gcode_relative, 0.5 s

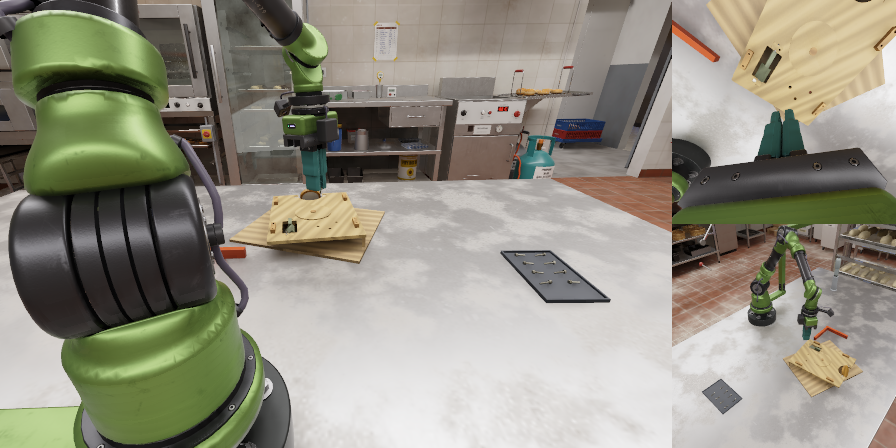R 388 -101 136, -3 -4 -100, 78 -63 0, 6. Camera -174 -122 314, 90 -2 -43, -3 -100 -1

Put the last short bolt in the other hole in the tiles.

G91 G1 X36.0 Y41.2 Z-47.9 A0.2 B0.0 C-32.9 S4.7
